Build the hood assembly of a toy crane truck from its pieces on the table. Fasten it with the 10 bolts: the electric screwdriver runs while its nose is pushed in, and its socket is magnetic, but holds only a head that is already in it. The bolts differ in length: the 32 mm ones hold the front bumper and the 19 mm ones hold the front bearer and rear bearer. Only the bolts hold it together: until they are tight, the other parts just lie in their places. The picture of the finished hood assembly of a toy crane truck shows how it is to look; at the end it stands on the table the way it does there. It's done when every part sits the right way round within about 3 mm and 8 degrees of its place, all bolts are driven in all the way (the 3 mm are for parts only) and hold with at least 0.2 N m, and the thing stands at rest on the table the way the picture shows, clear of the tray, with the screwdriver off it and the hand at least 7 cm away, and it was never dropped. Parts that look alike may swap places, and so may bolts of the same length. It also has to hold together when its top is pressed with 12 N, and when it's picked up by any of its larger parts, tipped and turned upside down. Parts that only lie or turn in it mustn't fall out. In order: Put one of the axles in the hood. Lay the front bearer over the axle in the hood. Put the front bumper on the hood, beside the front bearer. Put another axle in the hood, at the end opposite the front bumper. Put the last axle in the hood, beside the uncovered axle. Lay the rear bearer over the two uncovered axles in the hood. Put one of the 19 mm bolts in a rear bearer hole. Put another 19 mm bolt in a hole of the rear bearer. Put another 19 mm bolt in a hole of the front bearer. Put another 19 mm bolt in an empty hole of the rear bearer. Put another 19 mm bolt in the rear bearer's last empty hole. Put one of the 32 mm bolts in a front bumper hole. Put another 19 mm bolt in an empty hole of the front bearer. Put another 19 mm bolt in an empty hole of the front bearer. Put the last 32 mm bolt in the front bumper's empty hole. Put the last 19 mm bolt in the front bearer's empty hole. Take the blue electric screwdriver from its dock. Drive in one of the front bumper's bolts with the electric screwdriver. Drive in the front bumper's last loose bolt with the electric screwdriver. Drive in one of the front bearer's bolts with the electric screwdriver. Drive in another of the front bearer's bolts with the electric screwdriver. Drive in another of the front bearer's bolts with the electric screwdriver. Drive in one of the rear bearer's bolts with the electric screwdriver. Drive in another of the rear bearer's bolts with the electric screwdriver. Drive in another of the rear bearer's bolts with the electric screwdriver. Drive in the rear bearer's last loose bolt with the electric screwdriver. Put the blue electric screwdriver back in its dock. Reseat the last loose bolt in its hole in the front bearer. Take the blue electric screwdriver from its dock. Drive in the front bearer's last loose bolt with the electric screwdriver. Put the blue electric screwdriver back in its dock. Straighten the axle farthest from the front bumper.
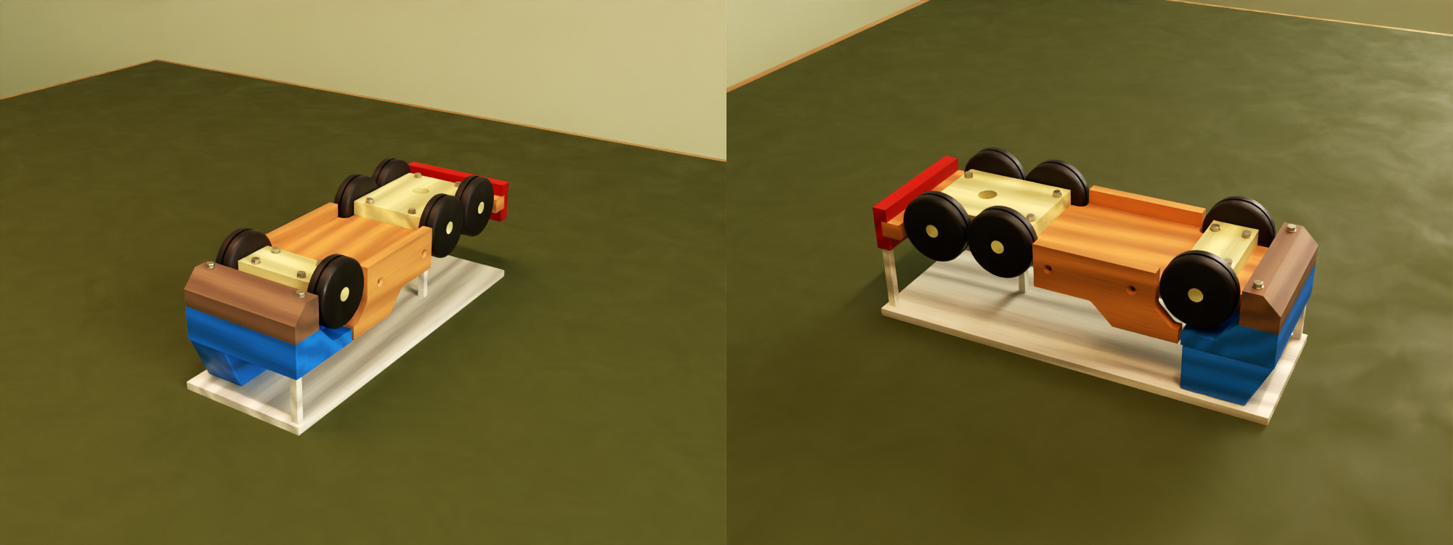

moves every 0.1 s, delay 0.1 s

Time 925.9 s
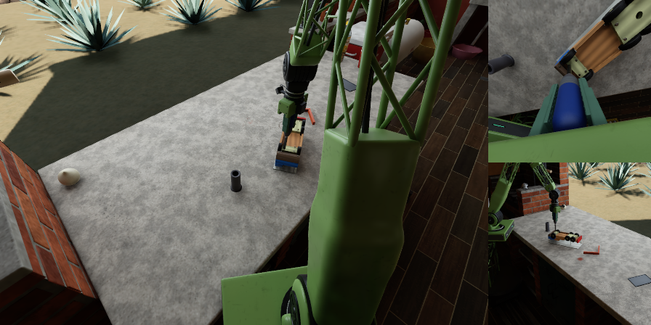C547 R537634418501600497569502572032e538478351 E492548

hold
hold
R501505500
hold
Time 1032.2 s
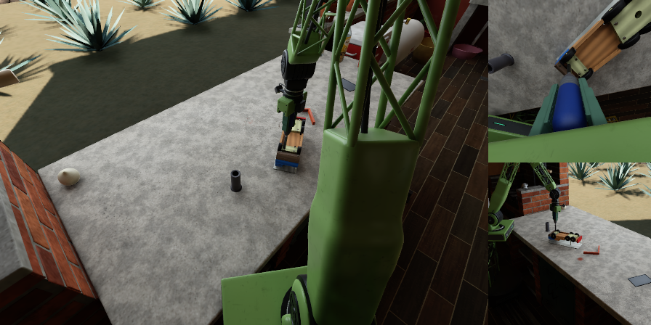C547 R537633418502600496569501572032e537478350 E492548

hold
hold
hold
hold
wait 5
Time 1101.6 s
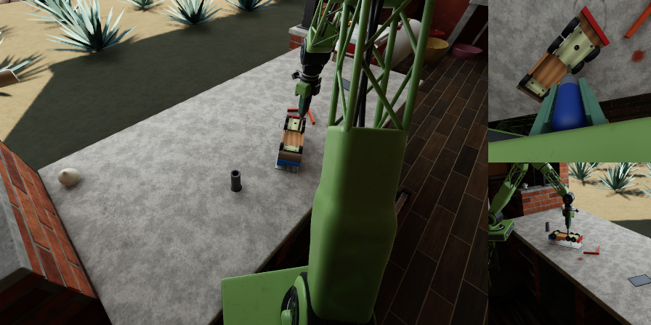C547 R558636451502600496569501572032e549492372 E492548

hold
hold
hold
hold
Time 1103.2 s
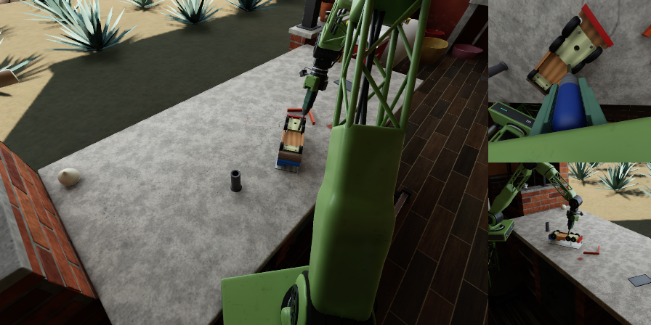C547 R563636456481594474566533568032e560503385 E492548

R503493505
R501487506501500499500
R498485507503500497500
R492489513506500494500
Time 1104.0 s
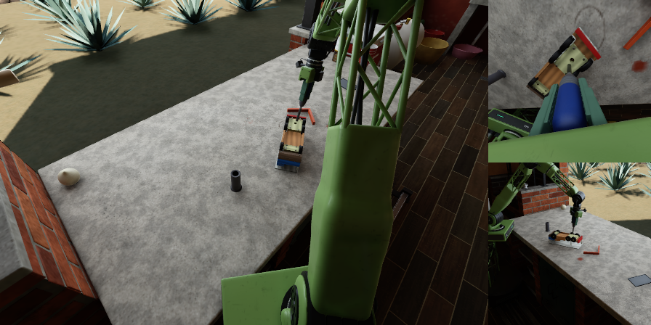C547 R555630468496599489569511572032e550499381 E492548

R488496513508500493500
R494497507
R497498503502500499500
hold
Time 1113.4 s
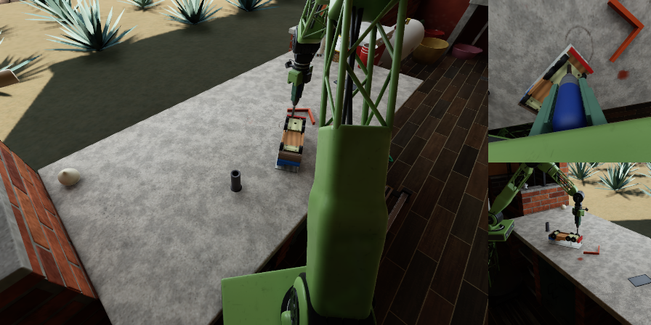C547 R552634471502600497569501572032e546500382 E492548

R500504500
R500505500
hold
R500504500
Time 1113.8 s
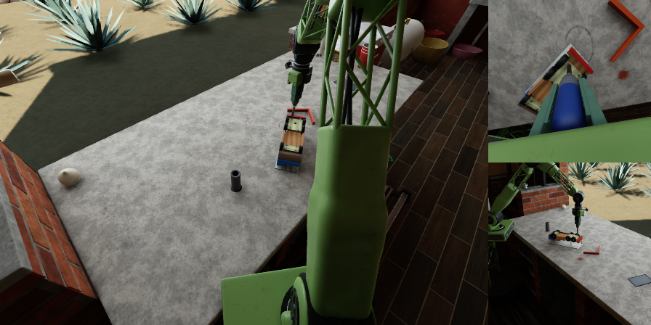C547 R552635472502600497569501572032e546500382 E492548

R500505500
hold
hold
hold
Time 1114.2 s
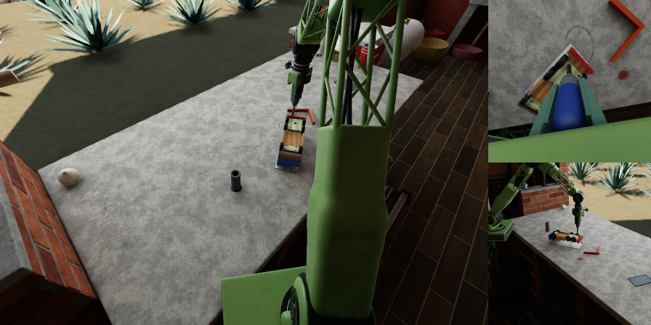C547 R552635472502600497569501572032e546500383 E492548

R500505500
hold
R500505500
hold
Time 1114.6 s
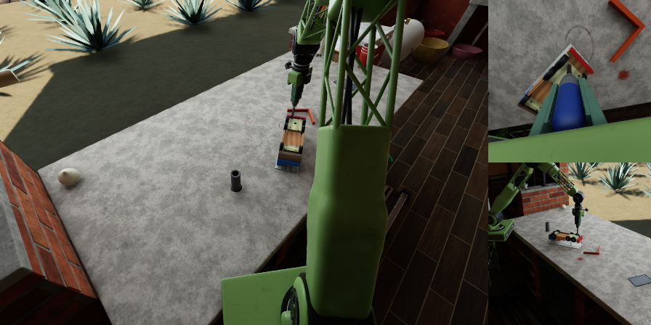C547 R552635472502600497569500572032e546500383 E492548

R500505500
hold
R500505500
R500506500
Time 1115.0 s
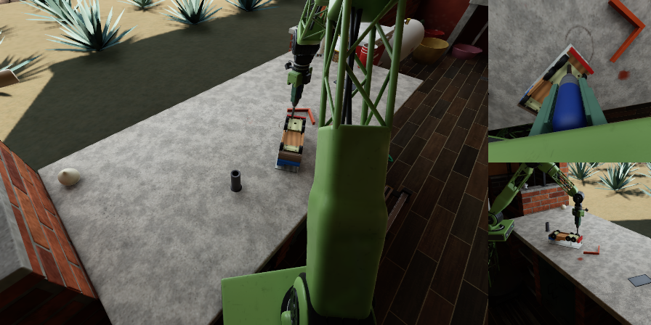C547 R552635472502600497569500572032e546500383 E492548

hold
hold
hold
hold
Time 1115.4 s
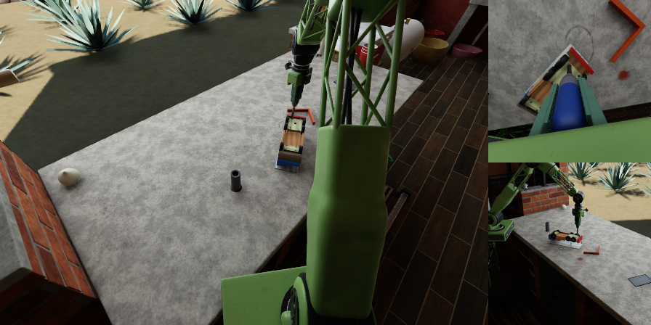C547 R552635472502600497569500572032e546500383 E492548

hold
hold
hold
R500506500
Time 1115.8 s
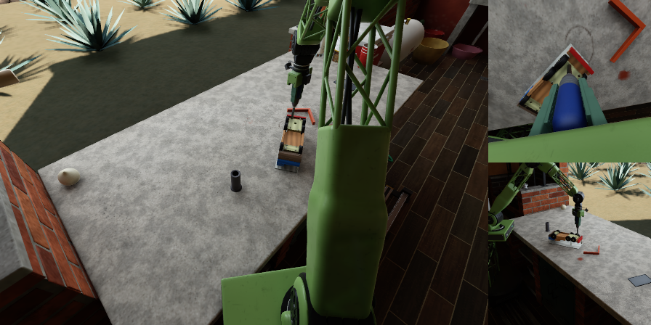C547 R552635472502600497569500572032e546500383 E492548

hold
hold
hold
hold
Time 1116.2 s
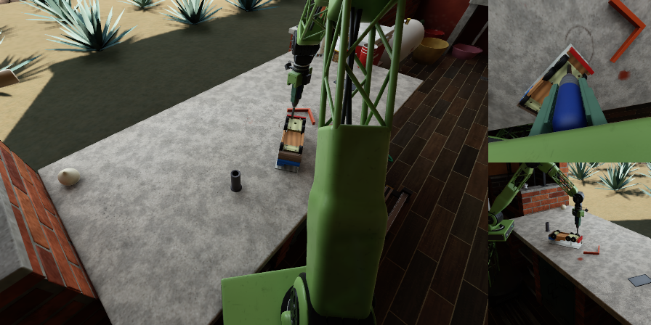C547 R552636472502600497569500572032e546500383 E492548

hold
R500506500
hold
hold
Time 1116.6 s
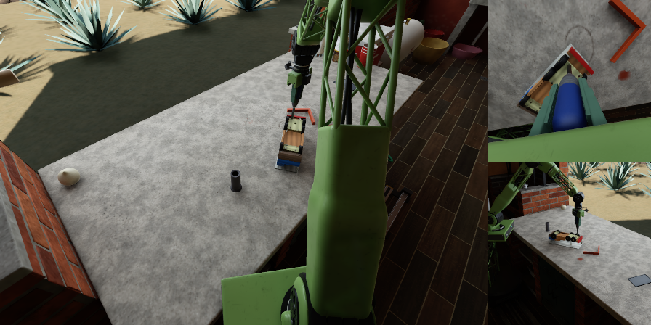C547 R552636472502600497569500572032e546500383 E492548

hold
hold
hold
hold
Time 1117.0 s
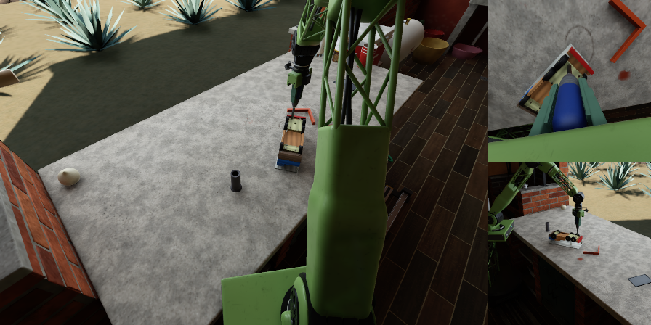C547 R552636472502600497569500572032e546500383 E492548

hold
R500506500
hold
hold
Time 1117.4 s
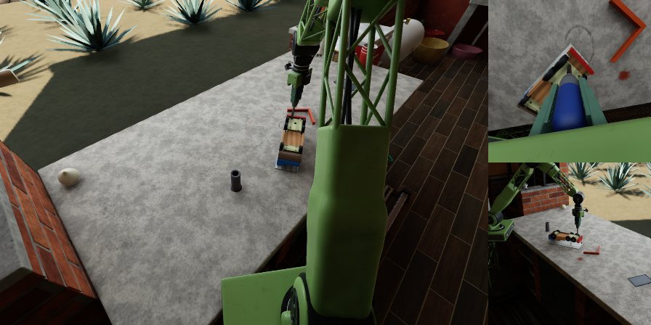C547 R552636472502600497569500572032e546500383 E492548

hold
R500505500
hold
hold
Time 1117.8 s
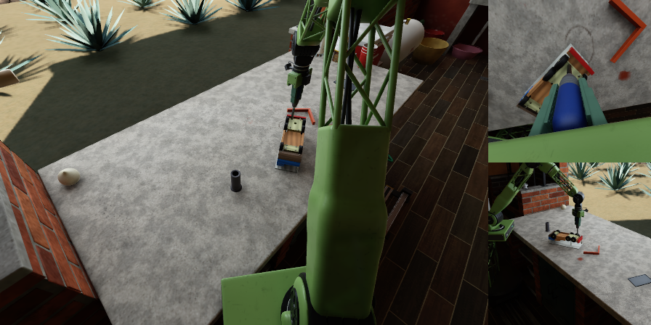C547 R552636472502600497569500572032e546500383 E492548

R500505500
hold
hold
hold
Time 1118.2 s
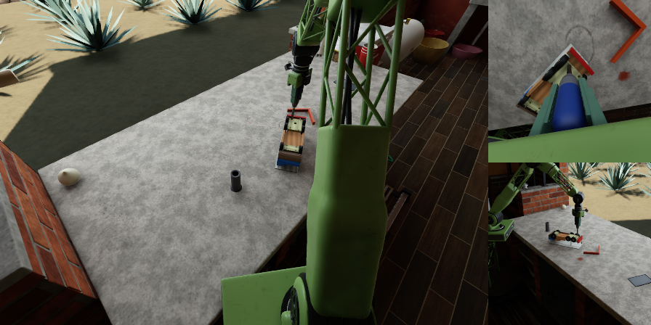C547 R552636472502600497569500572032e546500383 E492548

hold
R500506500
hold
R500505500
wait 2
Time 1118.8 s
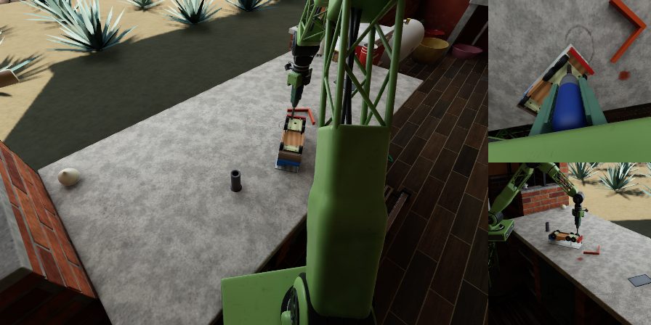C547 R552636471502600497569500572032e546500383 E492548

hold
hold
hold
hold
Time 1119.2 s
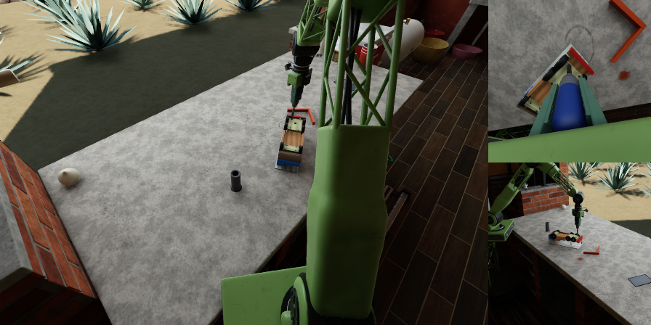C547 R552636472502600497569500572032e546500383 E492548

hold
R501505501499500501500
R502505502497500502500
R503505503496500504500
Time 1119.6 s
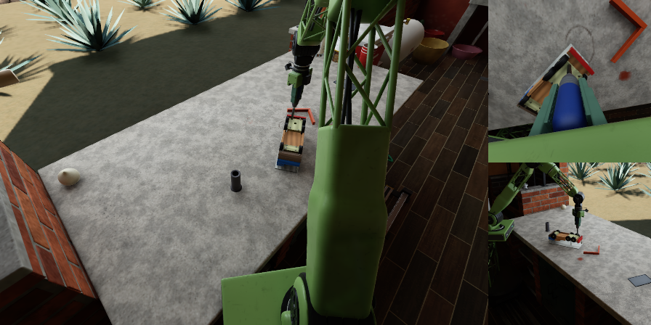C547 R553636472501600495569503572032e547501384 E492548

R504504504494500505500
R505504505493500506500
R505504505493500507500
R506504505493500507500
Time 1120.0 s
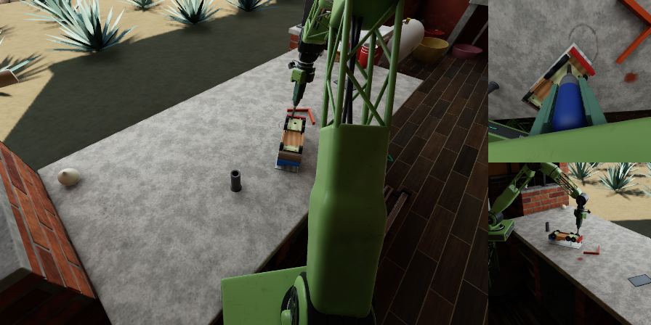C547 R555636474489598484568519571032e551506389 E492548

R505504505493500507500
R505504505493500506500
R505503505494500506500
R505502505495500505500
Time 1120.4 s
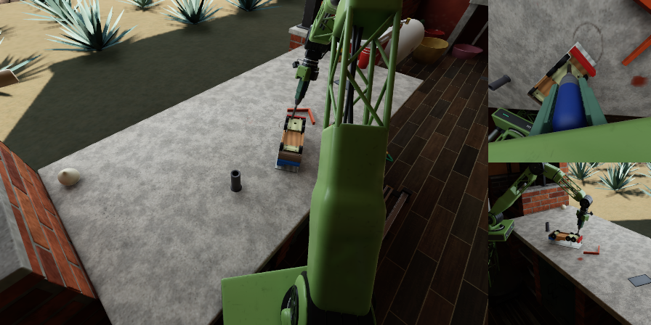C547 R557636476481595475566531569032e557513396 E492548

R504496505497500503500
R504490503500500499500
R504486500503500497500
R504488496505500495500
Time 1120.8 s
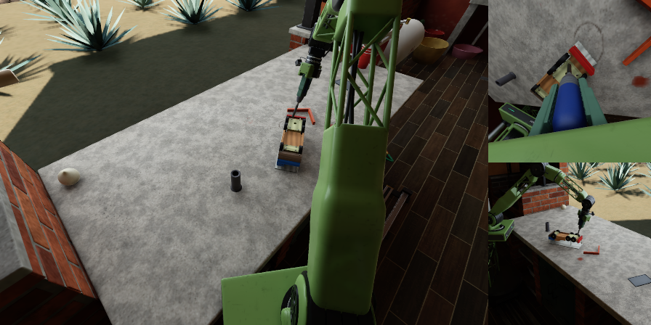C547 R559633478480594474566533568032e558514396 E492548

R504491490508500492500
R504493486511500489500
R505494484512500488500
R505495486511500489500
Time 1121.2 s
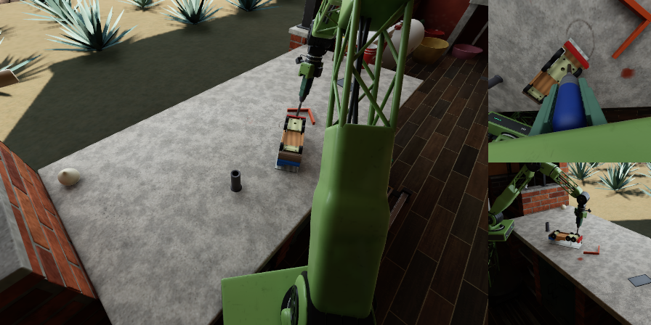C547 R561630472496600491569509572032e553502385 E492548

R503496490508500492500
R501497494504500495500
hold
hold
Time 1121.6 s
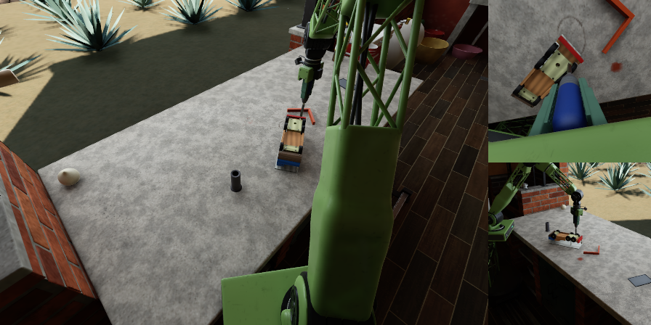C547 R562629469503600497569501572032e551497379 E492548

hold
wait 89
R500500500
R499501500
R499501500
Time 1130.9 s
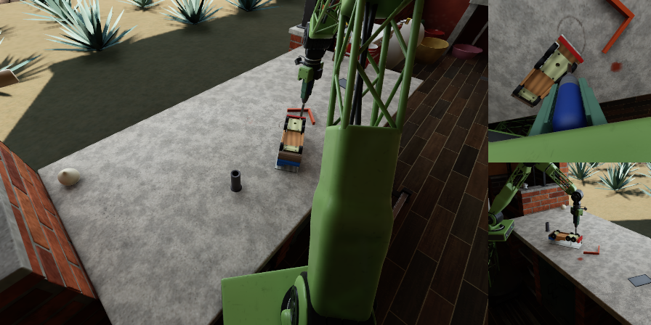C547 R562630469503600496569501572032e551497379 E492548

R500501499
hold
R500501500
hold
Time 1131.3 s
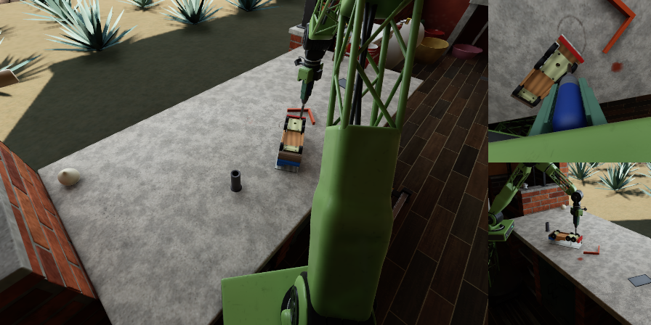C547 R562630469503600496569501572032e551498379 E492548

hold
hold
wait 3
R499501500
R499503500
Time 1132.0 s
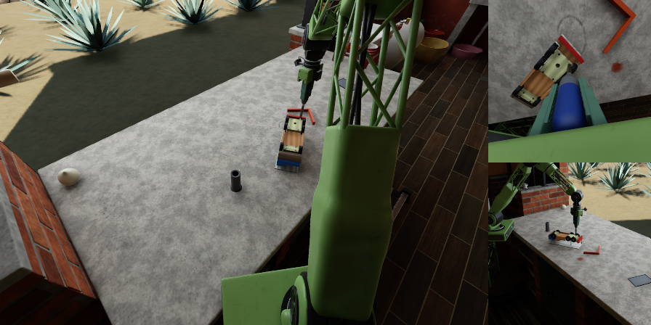C547 R562631469503600496569501572032e551498380 E492548

R500503500
R500503500
R500503500
R500504500
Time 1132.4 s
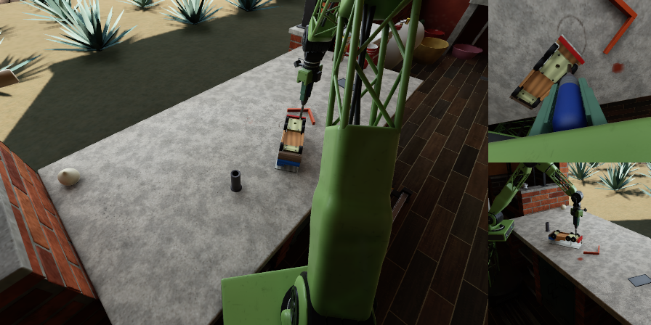C547 R562633469503600496569501572032e551499381 E492548

R500504499
R500506500
hold
hold
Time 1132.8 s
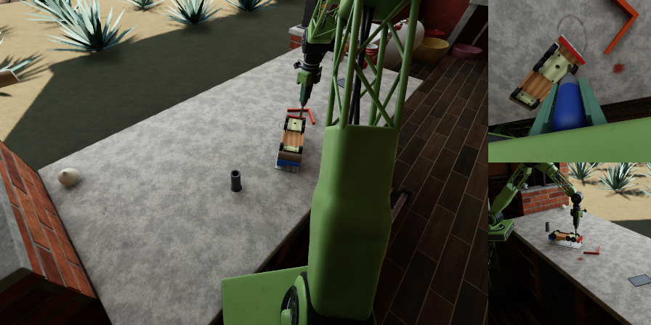C547 R562634469503600496569501572032e551499381 E492548

R500504500
hold
R499504500
R499504500
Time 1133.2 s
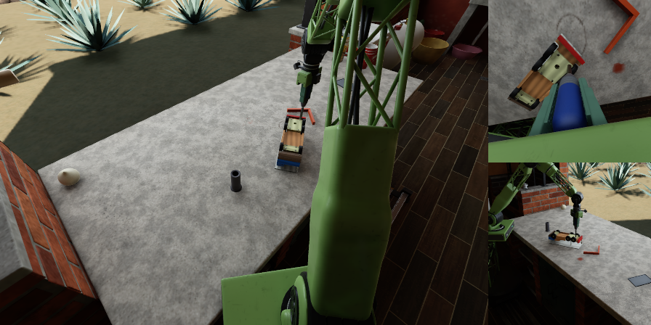C547 R562634469503600496569501572032e551499381 E492548

R500505500
hold
hold
R500504501
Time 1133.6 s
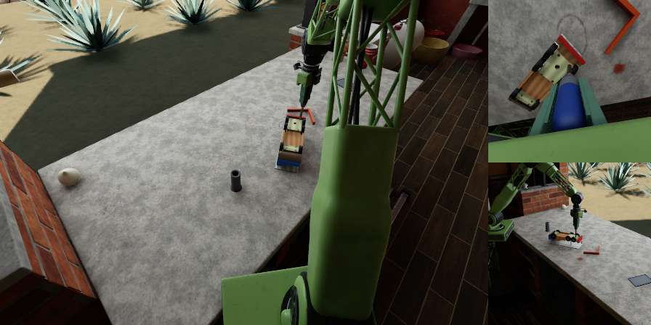C547 R562635469503600496569501572032e551499381 E492548

hold
hold
R500504500
hold
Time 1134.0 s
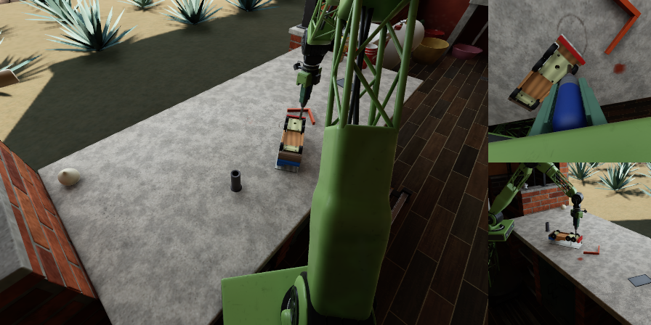C547 R562635469503600496569501572032e551499382 E492548

R500505500
hold
hold
hold
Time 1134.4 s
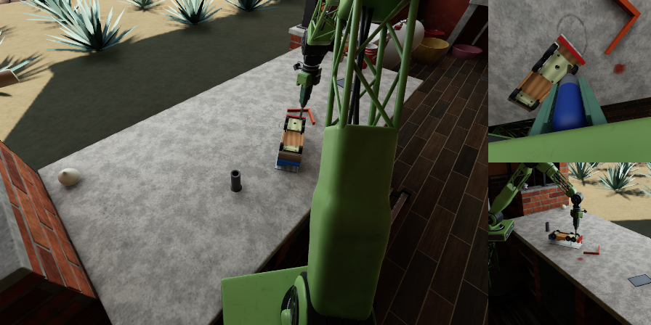C547 R562635469503600496569501572032e551499382 E492548

hold
R500505501
hold
hold
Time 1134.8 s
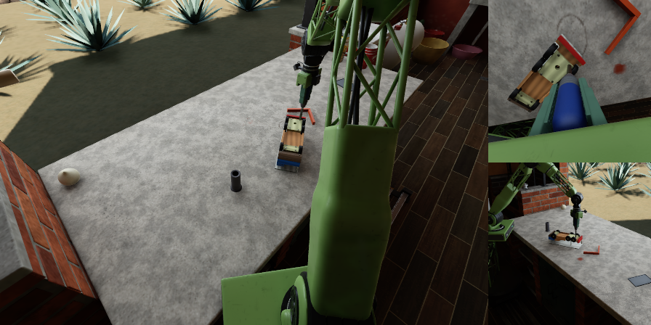C547 R562635469503600496569501572032e551500382 E492548

R500505500
R500506500
hold
hold
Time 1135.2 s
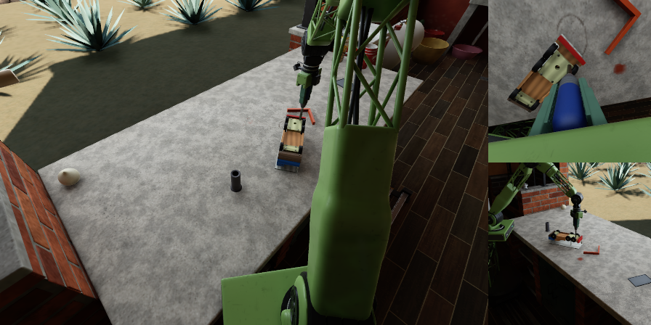C547 R562635469503600496569501572032e551499382 E492548

hold
hold
hold
hold
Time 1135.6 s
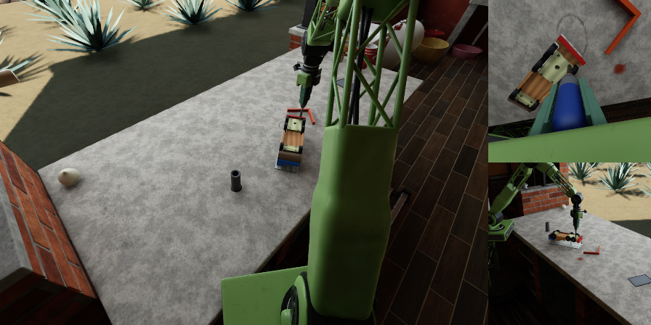C547 R562635469503600496569501572032e551500382 E492548

R500506501
hold
hold
hold
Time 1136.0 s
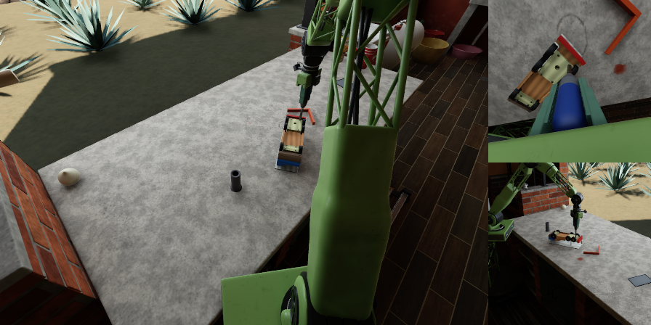C547 R562636469503600496569501572032e551500382 E492548

hold
hold
hold
hold
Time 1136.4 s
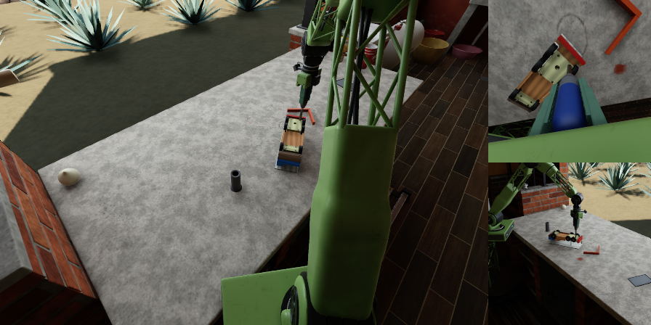C547 R562636469503600496569501572032e551500382 E492548

hold
hold
hold
hold
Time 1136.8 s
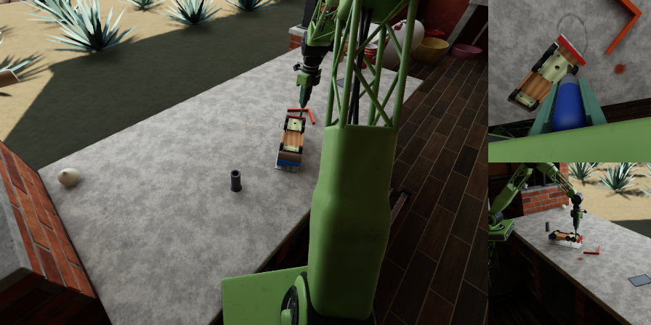C547 R562636469503600496569501572032e551500382 E492548

hold
hold
R500505500
hold
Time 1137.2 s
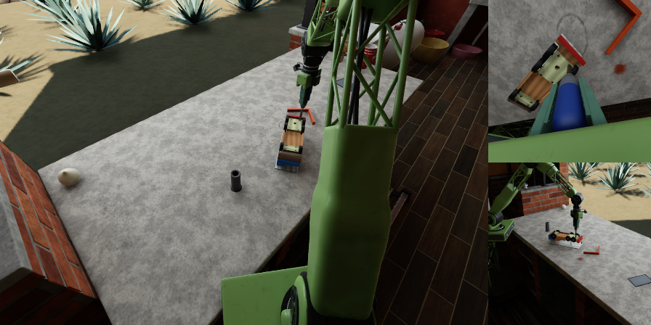C547 R562636469503600496569501572032e551500382 E492548

R500505501
R500505501
hold
hold
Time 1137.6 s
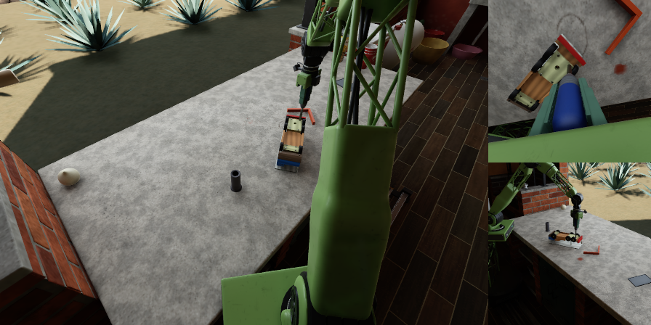C547 R562636469503600496569501572032e551500382 E492548

hold
hold
hold
hold
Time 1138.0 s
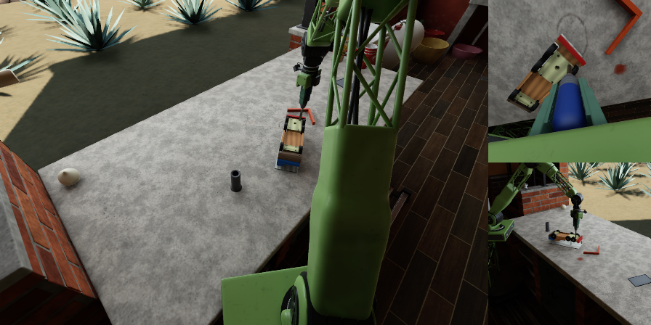C547 R562636469503600496569501572032e551500382 E492548

R500505501
hold
hold
hold
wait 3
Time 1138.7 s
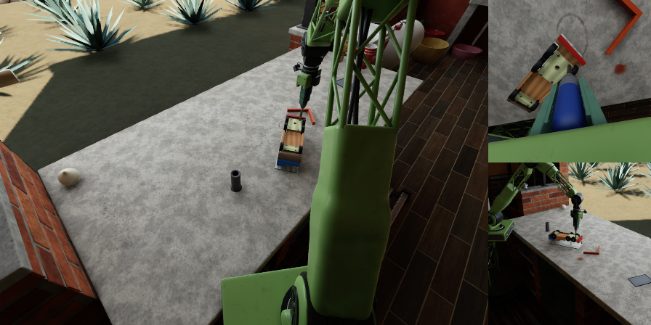C547 R562636469503600496569501572032e551500382 E492548

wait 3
R499504500502500499500
R498504498504500498500
R496503497505500496500
R495503497506500495500
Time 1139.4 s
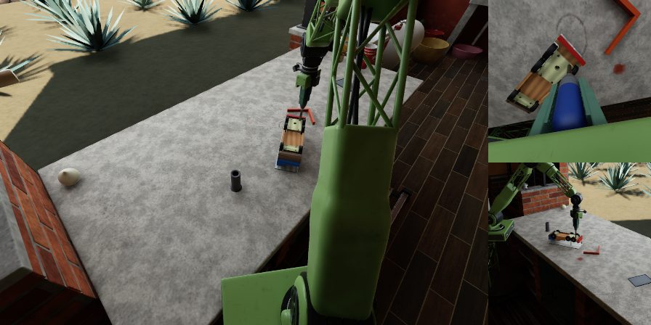C547 R561636469505600500569497572032e549498380 E492548

R495502496507500494500
R495502496508500494500
R495502496507500494500
R495503496507500493500
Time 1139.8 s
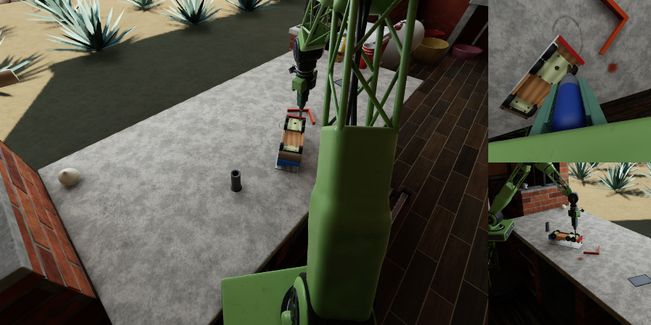C547 R559636466517598511568481571032e545494375 E492548

R495503495508500493500
R495503495507500494500
R495499496505500496500
R495493496
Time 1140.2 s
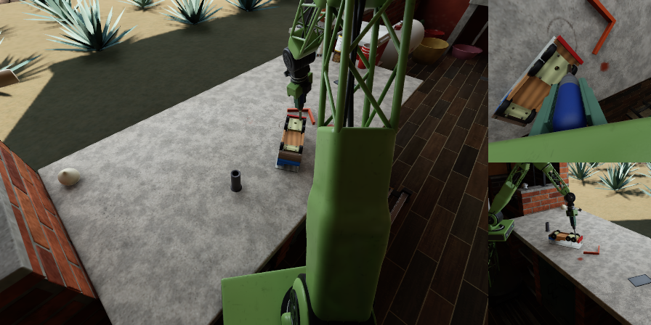C547 R557636464526594521565466568032e540491372 E492548

R494488495
R494486493498500502500
R493489491495500505500
R491493489491500509500
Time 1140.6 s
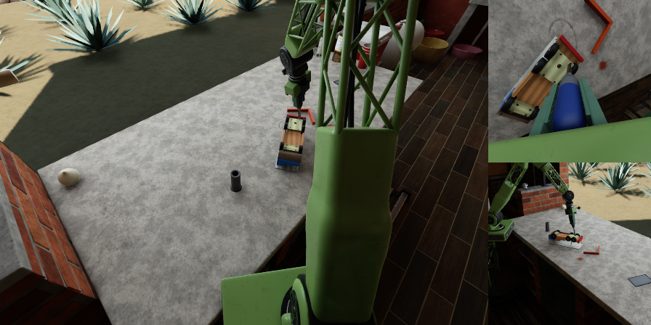C547 R554632461524595519566470569032e540489368 E492548

R489495486489500511500
R488496485488500512500
R489495487489500511500
R491497491492500508500
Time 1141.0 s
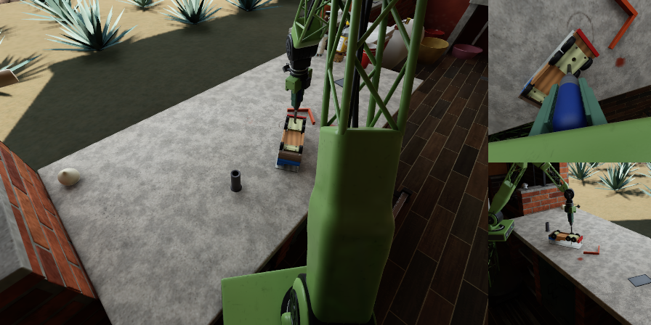C547 R549629455507600501569494572032e542489368 E492548

R495498495495500505500
hold
hold
hold
